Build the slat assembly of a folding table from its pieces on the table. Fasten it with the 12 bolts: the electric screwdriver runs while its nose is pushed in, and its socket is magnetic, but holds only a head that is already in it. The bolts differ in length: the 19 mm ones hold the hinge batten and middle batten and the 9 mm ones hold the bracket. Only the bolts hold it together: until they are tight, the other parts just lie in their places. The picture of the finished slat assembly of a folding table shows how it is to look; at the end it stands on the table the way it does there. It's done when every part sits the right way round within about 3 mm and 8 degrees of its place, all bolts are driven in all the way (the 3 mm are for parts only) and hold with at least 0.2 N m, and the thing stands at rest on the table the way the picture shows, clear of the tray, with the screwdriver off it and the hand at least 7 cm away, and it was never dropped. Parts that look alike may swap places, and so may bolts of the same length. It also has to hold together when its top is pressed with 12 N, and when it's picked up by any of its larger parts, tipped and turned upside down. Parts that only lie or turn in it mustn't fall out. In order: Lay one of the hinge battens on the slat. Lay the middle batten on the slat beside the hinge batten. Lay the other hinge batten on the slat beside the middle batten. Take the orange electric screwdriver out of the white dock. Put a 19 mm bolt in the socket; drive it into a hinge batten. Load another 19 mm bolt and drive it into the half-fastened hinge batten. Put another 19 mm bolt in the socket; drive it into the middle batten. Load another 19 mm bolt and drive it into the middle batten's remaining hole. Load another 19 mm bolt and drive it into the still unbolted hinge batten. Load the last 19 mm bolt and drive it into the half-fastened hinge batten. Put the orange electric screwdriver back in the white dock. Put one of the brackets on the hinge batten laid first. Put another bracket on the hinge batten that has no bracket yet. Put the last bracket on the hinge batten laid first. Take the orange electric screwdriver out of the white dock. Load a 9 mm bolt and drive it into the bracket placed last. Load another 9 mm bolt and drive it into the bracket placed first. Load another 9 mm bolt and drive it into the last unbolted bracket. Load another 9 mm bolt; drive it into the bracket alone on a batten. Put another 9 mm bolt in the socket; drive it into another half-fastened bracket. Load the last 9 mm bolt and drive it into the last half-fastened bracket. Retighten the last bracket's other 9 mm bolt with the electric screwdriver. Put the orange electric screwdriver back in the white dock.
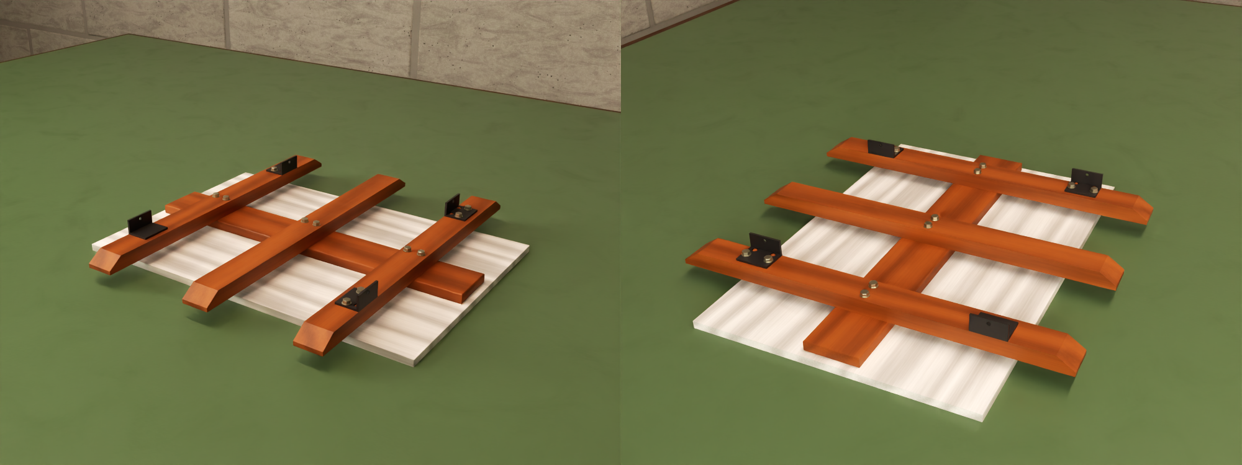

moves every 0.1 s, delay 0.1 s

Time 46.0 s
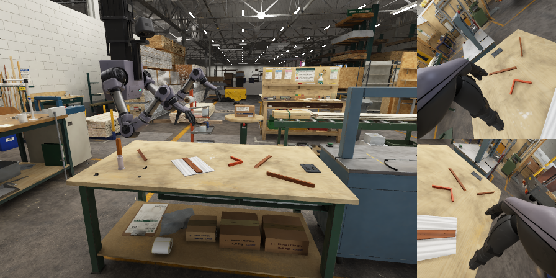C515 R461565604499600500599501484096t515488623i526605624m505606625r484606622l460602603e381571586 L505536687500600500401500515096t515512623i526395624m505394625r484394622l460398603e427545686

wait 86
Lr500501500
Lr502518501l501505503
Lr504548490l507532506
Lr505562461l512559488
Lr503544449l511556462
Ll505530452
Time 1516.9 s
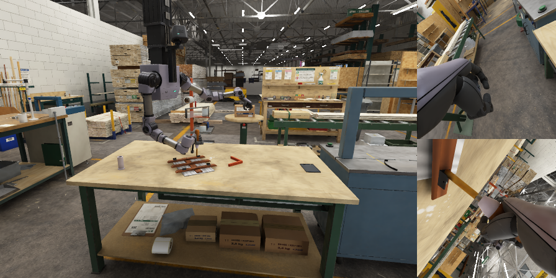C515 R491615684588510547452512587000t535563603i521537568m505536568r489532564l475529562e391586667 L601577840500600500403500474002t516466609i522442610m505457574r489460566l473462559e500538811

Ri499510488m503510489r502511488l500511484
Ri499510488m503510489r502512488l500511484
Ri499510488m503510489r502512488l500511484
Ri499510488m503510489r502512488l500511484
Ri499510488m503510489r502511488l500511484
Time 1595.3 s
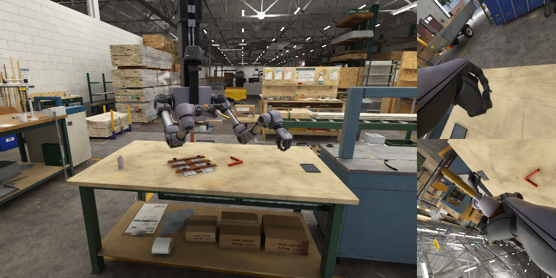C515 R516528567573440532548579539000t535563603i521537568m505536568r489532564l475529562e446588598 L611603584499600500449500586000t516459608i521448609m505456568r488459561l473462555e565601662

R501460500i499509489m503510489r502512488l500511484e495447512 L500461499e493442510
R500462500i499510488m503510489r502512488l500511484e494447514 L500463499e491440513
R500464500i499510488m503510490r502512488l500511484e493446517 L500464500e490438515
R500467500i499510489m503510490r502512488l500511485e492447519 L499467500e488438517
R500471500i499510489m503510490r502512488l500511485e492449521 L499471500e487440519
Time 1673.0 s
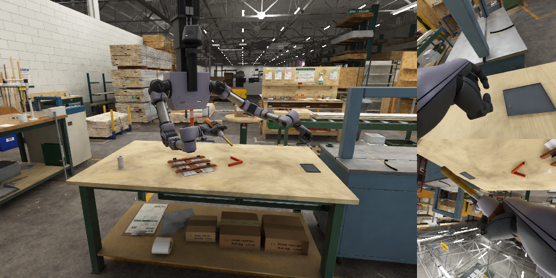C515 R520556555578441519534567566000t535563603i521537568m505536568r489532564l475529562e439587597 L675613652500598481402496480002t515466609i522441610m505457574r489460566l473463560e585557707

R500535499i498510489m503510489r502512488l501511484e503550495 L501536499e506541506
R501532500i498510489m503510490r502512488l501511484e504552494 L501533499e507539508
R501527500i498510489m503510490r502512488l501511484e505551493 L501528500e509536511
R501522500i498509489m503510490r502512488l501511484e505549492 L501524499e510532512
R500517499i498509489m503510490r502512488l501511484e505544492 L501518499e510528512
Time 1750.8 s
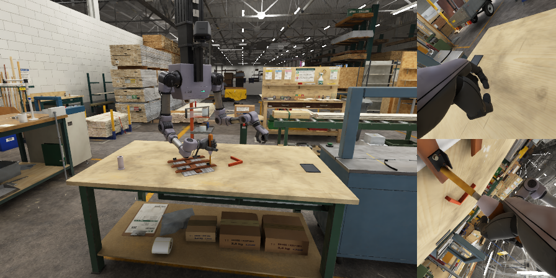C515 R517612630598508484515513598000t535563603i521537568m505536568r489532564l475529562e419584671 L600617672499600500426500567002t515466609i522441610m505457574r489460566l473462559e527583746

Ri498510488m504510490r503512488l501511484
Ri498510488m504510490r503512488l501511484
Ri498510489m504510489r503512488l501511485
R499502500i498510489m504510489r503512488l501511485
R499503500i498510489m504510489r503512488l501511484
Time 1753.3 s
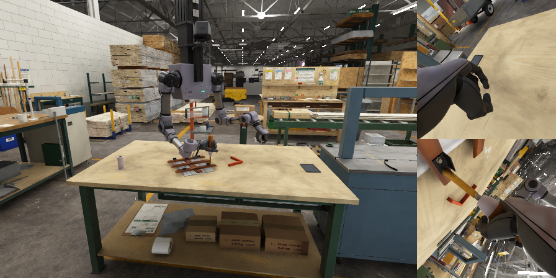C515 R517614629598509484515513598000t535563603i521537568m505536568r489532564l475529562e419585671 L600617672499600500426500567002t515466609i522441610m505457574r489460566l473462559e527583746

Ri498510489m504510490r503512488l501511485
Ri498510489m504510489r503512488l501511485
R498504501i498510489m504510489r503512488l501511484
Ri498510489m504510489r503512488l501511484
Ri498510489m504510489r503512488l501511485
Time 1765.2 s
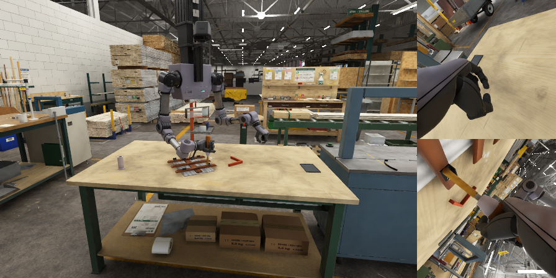C515 R513614627598509484515512598000t535563603i521537568m505536568r489532564l475529562e416584669 L600617672499600500426500567002t515466609i522441610m505457574r489460566l473462559e527583746

Ri498509488m504510489r503511488l501511484
Ri498509488m504510489r503511488l501511484
Ri498509488m504510489r503512488l501511484
Ri498509488m504510489r503512488l501511484
Ri498509488m504510489r503512488l501511484
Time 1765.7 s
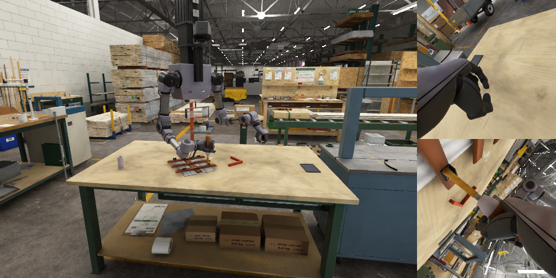C515 R513614627598509484515512598000t535563603i521537568m505536568r489532564l475529562e416584669 L600617672499600500426500567002t515466609i522441610m505457574r489460566l473462559e527583746

Ri498509488m504510489r503512488l501511484
Ri498509488m504510489r503511488l501511484
Ri498510488m504510489r503511488l501511484
Ri498510489m504510489r503511488l501511484
Ri498509489m504510489r503512488l501511484
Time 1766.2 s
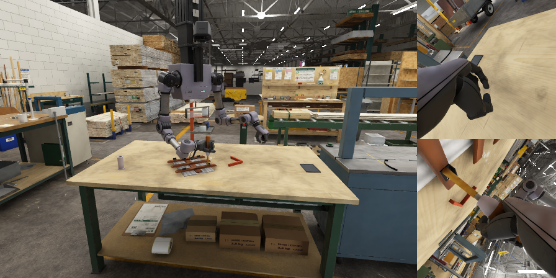C515 R513614627598509484515512598000t535563603i521537568m505536568r489532564l475529562e416584669 L600617672499600500426500567002t515466609i522441610m505457574r489460566l473462559e527583746

Ri498509488m504510489r503512488l501511484
R500502500499500500500i498509488m504510489r503512488l501511484
R502501500499500503500i498509488m504510489r503511488l501511484
R506501499500500507500i498509488m504510489r503511488l501511484
R512504498501499513500i498510488m504510489r503511488l501511484
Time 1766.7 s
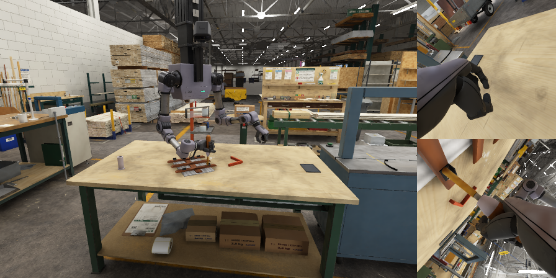C515 R513614627598511484515512598000t535563603i521537568m505536568r489532564l475529562e416584669 L600617672499600500426500567002t515466609i522441610m505457574r489460566l473462559e527583746

R515508497502499517500i498510488m504510489r503512488l501511484
R518511497502500520500i498509488m504510489r503512488l501511484
R518513497502500521500i498509488m504510489r503511488l501511484
R517514497502500521500i498509489m504510489r503511488l501511484
R514512497502499519500i498510489m504510489r503512488l501511484
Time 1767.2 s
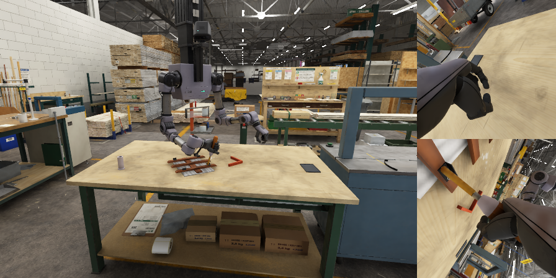C515 R521619626591538485512512599000t535563603i521537568m505536568r489532564l475529562e424585666 L600617672500600500426500567002t515466609i522441610m505457574r489460566l473462559e527583746

R510509498502499515500i498510489m504510489r503512488l501511484
R507505499501499510500i498509488m504510489r503511488l501511484
R503501499500500506500i498509488m504510489r503511488l501511484
R501496500i498509488m504510489r503511488l501511484
R502491501i498510489m504510489r503512488l501511484
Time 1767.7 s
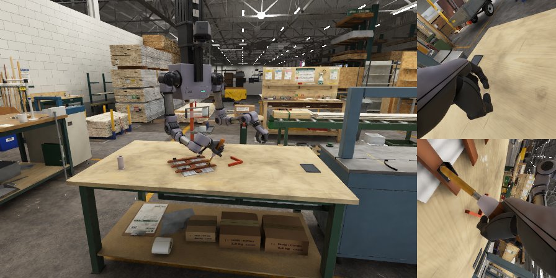C515 R526624625581557486509513599000t535563603i521537568m505536568r489532564l475529562e432585662 L600617672499600500426500567002t515466609i522441610m505457574r489460566l473462559e527583746

R502490501i498510489m504510489r503512488l501511484
Ri498510489m504510489r503512488l501511484
R500498500i498510489m504510489r503512488l501511484
Ri498509488m504510489r503512488l501511484
Ri498509488m504510489r503512488l501511484
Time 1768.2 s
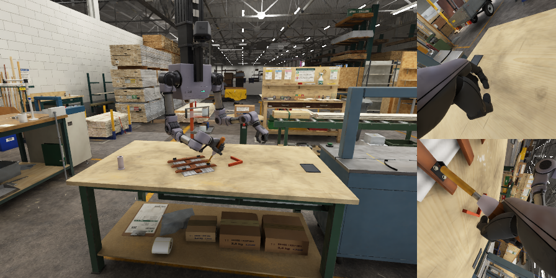C515 R526621626581557486509513599000t535563603i521537568m505536568r489532564l475529562e433585663 L600617672499600500426500567002t515466609i522441610m505457574r489460566l473462559e527583746

Ri498510488m504510489r503512488l501511484
Ri498510489m504510489r503512488l501511484
Ri498510489m504510489r503512488l501511484
Ri498510489m504510489r503512488l501511484
Ri498510489m504510489r503512488l501511484
Ri498510489m504510489r503512488l501511484
Ri498509488m504510489r503511488l501511484
Ri498509488m504510489r503511488l501511484
Ri498510488m504510489r503512488l501511484
Ri498510489m504510489r503512488l501511484
Ri498510489m504510489r503512488l501511484
Ri498510489m504510489r503512488l501511484
Ri498510489m504510489r503512488l501511484
Ri498510489m504510489r503512488l501511484
Ri498509489m504510489r503512488l501511484
Ri498509488m504510489r503512488l501511484
Ri498510488m504510489r503512488l501511484
Ri498510489m504510489r503512488l501511484
Ri498510489m504510489r503512488l501511484
Ri498510489m504510489r503512488l501511484
Ri498510489m504510489r503512488l501511484
Ri498509489m504510489r503512488l501511484
Ri498509488m504510489r503512488l501511484
Ri498509488m504510489r503512488l501511484
Ri498510488m504510490r503512488l501511484
Ri498510489m504510490r503512488l501511484
Ri498510489m504510490r503512488l501511484
Ri498510489m504510489r503512488l501511484
Ri498510489m504510489r503512488l501511484
Ri498510489m504510489r503512488l501511484
Ri498509489m504510489r503512488l501511484
Ri498509488m504510489r503512488l501511484
Ri498509488m504510489r503512488l501511484
Ri498510488m504510489r503512488l501511484
Ri498510489m504510489r503512488l501511484
Ri498510489m504510490r503512488l501511484
Ri498510489m504510490r503512488l501511484
Ri498510489m504510489r503512488l501511484
Ri498510489m504510489r503512488l501511484
Ri498509489m504510489r503512488l501511484
Ri498509488m504510489r503512488l501511484
Ri498509488m504510489r503512488l501511484
Ri498510488m504510489r503512488l501511484
Ri498510489m504510489r503512488l501511484
Ri498510489m504510490r503512488l501511484
Ri498510489m504510490r503512488l501511484
Ri498510489m504510489r503512488l501511484
Ri498510489m504510489r503512488l501511484
Ri498509489m504510489r503512488l501511484
Ri498509488m504510489r503512488l501511484
Ri498509488m504510489r503512488l501511484
Ri498510489m504510489r503512488l501511484
Ri498510489m504510490r503512488l501511484
Ri498510489m504510490r503512488l501511484
Ri498510489m504510489r503512488l501511484
Ri498510489m504510489r503512488l501511484
Ri498509488m504510489r503512488l501511484
Ri498509488m504510489r503512488l501511484
Ri498510489m504510489r503512488l501511484
Ri498510489m504510489r503512488l501511484
Ri498510489m504510490r503512488l501511484
Ri498510489m504510490r503512488l501511484
Ri498510489m504510489r503512488l501511484
Ri498509488m504510489r503512488l501511484
Ri498509488m504510489r503511488l501511484
Ri498510488m504510489r503512488l501511484
Ri498510489m504510489r503512488l501511484
Ri498510489m504510489r503512488l501511484
Ri498510489m504510490r503512488l501511484
Ri498510489m504510490r503512488l501511484
Ri498510489m504510489r503512488l501511484
Ri498510489m504510489r503512488l501511484
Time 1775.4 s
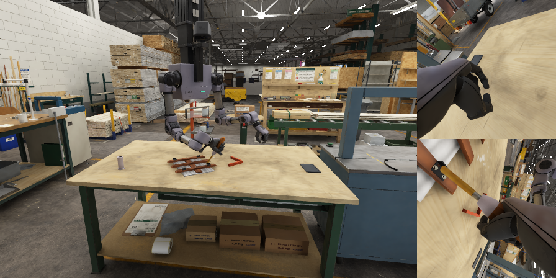C515 R526621626581557486509513599000t535563603i521537568m505536568r489532564l475529562e433585663 L600617672499600500426499567002t515466609i522441610m505457574r489460566l473462559e527583746

R499493499500500500500i498509488m504510489r503512488l501511484 L498500501500503500500
R497480497i498509488m504510489r503512488l501511484 L492499502500510500500
R489471491499503498500i498510489m504510489r503512488l501511484 L486498504500517500500
R478470480498507496500i498510489m504510489r503512488l501511484 L481496506500524500500
R467475471497509494500i498510489m504510490r503512488l501511484 L477496507500528500500
R463480467497510493500i498510489m504510490r503512488l501511484 L475497507500528500500
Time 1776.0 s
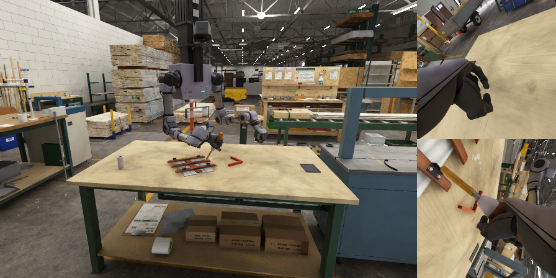C515 R522611621582554481514514598000t535563603i521537568m505536568r489532564l475529562e427585661 L595617674500600501442500582002t515466609i522441610m505457574r489460566l473462559e528582753

R462481465496511492500i498510489m504510489r503512488l501511484 L475498507500529501500
R461483465496511492500i498509489m504510489r503512488l501511484 L475498507500529501500
R461482465496511492500i498509488m504510489r503512488l501511484 L475497507500529501500
R461480465496512492500i498509488m504510489r503512488l501511484 L475496506499529501500
R462480466496512493500i498510489m504510489r503512488l501511484 L475496506499529501500
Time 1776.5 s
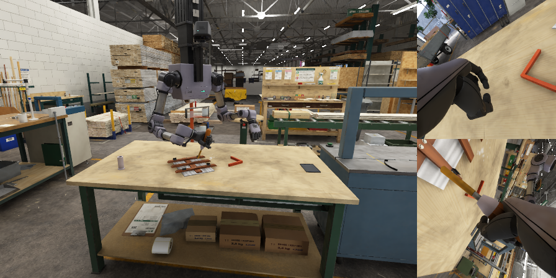C515 R503601603584541463533516593000t535563603i521537568m505536568r489532564l475529562e402580652 L583615677501600501489499599002t515466609i522441610m505457574r489460566l473462559e534577765

R463481464495512492500i498510489m504510490r503512488l501511484 L475496508500530501500
R463483463495512492500i498510489m504510490r503512488l501511484 L475496508500530501500
R462485465495512492500i498510489m504510490r503512488l501511484 L476496507500529501500
R461484466496512493500i498510489m504510489r503512488l501511484 L478496506500527500500
R460483465496512493500i498510489m504510489r503512488l501511484 L481497505501523500500
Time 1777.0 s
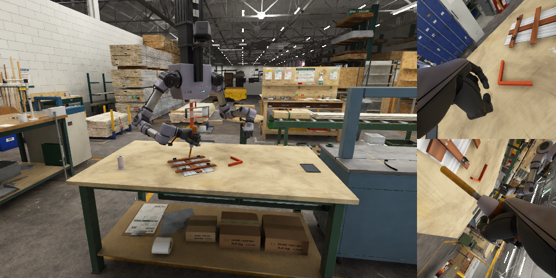C515 R484591585580526445552516584000t535563603i521537568m505536568r489532564l475529562e380568646 L570613680501600500539500592002t515466609i522441610m505457574r489460566l473462559e539574770

R461483463495512492500i498509489m504510489r503512488l501511484 L487498503501517501500
R463484463495513492500i498509489m504510489r503512488l501511484 L494499501500509501500
R466486466496512493500i498510488m504510489r503512488l501511484 L499499501
R469488473497510494500i498510488m504510489r503512488l501511484
R476491480497508496500i498510489m504510490r503512488l501511484
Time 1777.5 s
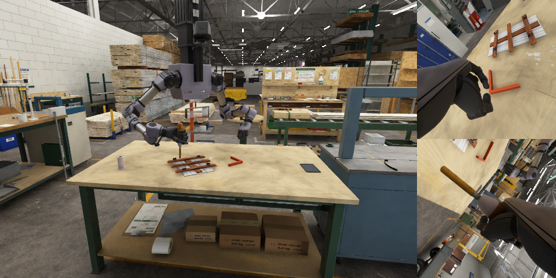C515 R465582566570512430569513571000t535563603i521537568m505536568r489532564l475529562e365554641 L564612682500600500560500580002t515466609i522441610m505457574r489460566l473462559e539574768

R488496490i498510489m504510490r503512488l501511484
Ri498510489m504510490r503512488l501511484
R500500500500501500500i498510489m504510489r503512488l501511484
Ri498510489m504510489r503512488l501511484
Ri498510489m504510489r503512488l501511484
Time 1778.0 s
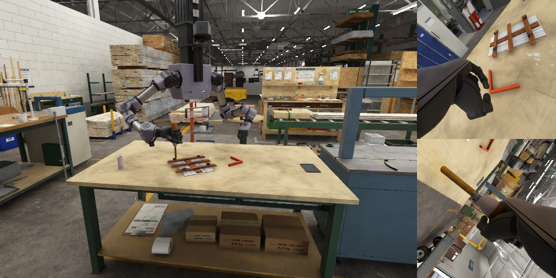C515 R459579561566507425574512566000t535563603i521537568m505536568r489532564l475529562e362549640 L564612682500600500560500580002t515466609i522441610m505457574r489460566l473462559e540574768

Ri498509489m504510489r503512488l501511484
Ri498509489m504510490r503512488l501511484 B500500498
Ri498510489m504510490r503512488l501511484 B500500491
Ri498510488m504510490r503512488l501511484 B500500482
Ri498510488m504510489r503512488l501511484 B500500471
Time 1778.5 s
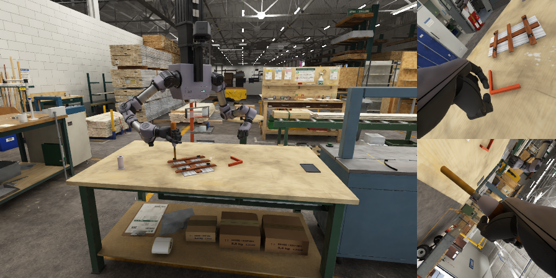C515 R457579561564507424575511565000t535563603i521537568m505536568r489532564l475529562e361549641 L564612681500600500561500579002t515466609i522441610m505457574r489460566l473462559e540574767

Ri498510489m504510489r503512488l501511484 B500500461
Ri498510489m504510489r503512488l501511484 B500500452
Ri498510489m504510489r503512488l501511484 B500501445
Ri498510489m504510490r503512488l501511484 B501501437
Ri498510489m504510490r503512488l501511484 B501500429
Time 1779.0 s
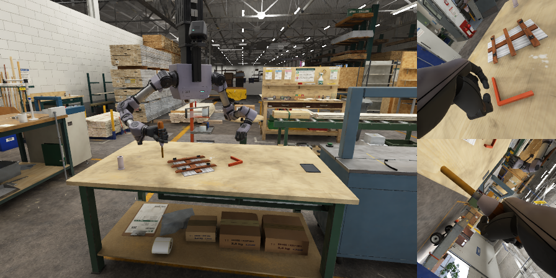C515 R434579564552507415584512552000t535563603i521537568m505536568r489532564l475529562e352549656 L559612665500600500573500568002t515466609i522441610m505457574r489460566l473462559e548575756

Ri498510489m504510490r503512488l501511484 B501500423
Ri498509488m504510489r503512488l501511484 B500500421
R500500500i498509488m504510489r503512488l501511484 B500501416
Ri498510489m504510489r503512488l501511484 B500501415
Ri498510489m504510489r503512488l501511484 L500500500500500500500 B500500415
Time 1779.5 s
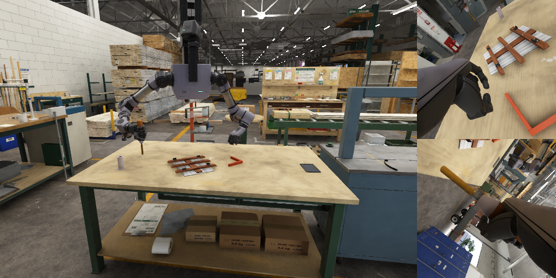C515 R395579578526507404596511527000t535563603i521537568m505536568r489532564l475529562e343549688 L543612641500600500589500545002t515466609i522441610m505457574r489460566l473462559e558575731

Ri498510489m504510490r503512488l501511484 B500500415
Ri498510489m504510490r503512488l501511484 B501500414
Ri498510489m504510490r503512488l501511484 B501501417
Ri498510489m504510489r503512488l501511484 B501501422
Ri498510489m504510489r503512488l501511484 B500500427
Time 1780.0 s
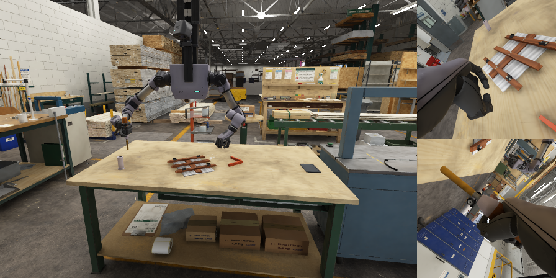C515 R360579604496507400599511497000t535563603i521537568m505536568r489532564l475529562e343549725 L520612620500600500599500517002t515466609i522441610m505457574r489460566l473462559e560575702

Ri498510489m504510489r503512488l501511484 B500500434
Ri498510489m504510489r503512488l501511484 B500500441
Ri498510489m504510490r503512488l501511484 B500500449
Ri498510489m504510490r503512488l501511484 B500500457
Ri498509489m504510490r503512488l501511484 B500500467
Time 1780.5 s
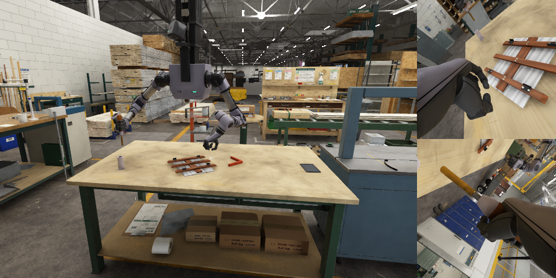C515 R339579631474507404596511475000t535563603i521537568m505536568r489532564l475529562e351549756 L499612610500600500600500494002t515466609i522441610m505457574r489460566l473462559e556575678

Ri498509489m504510489r503512488l501511484 B500500476
Ri498510489m504510489r503512488l501511484 B500500487
Ri498510489m504510489r503512488l501511484
Ri498510489m504510490r503512488l501511485
Ri498509489m504510490r503512488l501511485
